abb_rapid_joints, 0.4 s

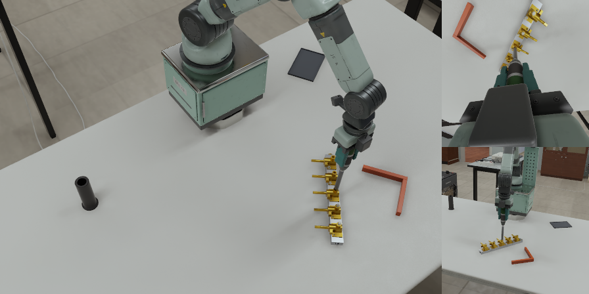R joints -13 39 -1 99 1 42 11, 491 75 203, 0 0 -100, 0 -100 0, 31. Camera 962 -648 1276, -50 35 -79, 57 82 0
MoveAbsJ [-12.8,38.7,-1.1,99.2,1.1,42.3,11.1], vmax, fine, tool0;
g_MoveTo 31.5;

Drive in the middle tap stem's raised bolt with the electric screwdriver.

MoveAbsJ [-12.8,39.1,-1.1,99.6,1.1,41.6,11.2], vmax, fine, tool0;
g_MoveTo 22.0;
